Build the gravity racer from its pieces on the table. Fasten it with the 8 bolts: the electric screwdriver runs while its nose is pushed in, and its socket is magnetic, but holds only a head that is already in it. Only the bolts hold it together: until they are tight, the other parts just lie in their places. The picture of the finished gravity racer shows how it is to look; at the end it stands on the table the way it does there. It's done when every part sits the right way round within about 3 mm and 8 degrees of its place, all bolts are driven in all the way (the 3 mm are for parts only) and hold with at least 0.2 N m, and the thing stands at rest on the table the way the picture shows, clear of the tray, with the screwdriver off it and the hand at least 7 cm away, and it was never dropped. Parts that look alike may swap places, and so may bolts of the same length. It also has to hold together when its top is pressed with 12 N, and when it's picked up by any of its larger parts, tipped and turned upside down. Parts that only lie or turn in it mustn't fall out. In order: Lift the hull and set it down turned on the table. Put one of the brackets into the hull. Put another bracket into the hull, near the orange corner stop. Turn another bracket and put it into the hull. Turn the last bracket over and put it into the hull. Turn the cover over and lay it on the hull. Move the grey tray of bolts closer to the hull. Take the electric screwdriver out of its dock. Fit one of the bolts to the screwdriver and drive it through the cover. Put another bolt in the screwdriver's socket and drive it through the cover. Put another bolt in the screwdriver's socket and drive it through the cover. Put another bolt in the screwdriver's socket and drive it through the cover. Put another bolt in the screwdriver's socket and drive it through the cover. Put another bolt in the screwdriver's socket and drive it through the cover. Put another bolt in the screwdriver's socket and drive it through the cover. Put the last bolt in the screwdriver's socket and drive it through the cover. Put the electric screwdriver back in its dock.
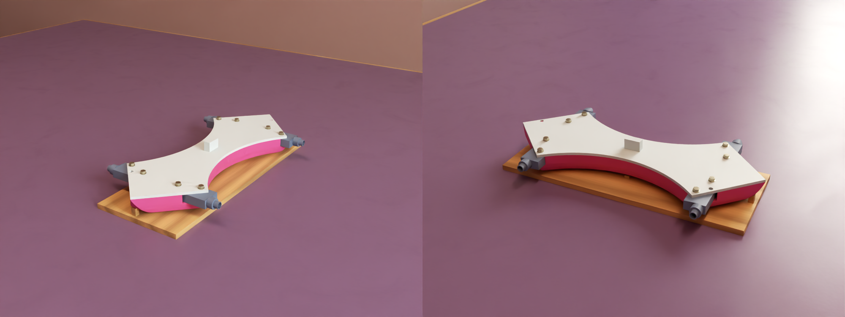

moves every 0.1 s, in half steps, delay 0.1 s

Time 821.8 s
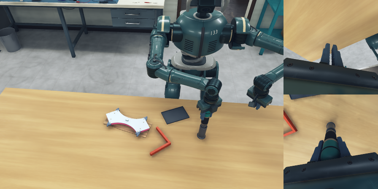C546 R571741437500600501592499540036e508688477 L642741454520597515445499584007e691683489

hold
hold
hold
hold
R500498500
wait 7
R500496500500500500505
hold
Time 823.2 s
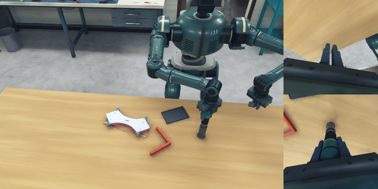C546 R571742437500600501592499540036e508689477 L642741454520597515445499584007e691683489

R500500500500500500514
R500500500500500500511
R500502500500500500510
hold
hold
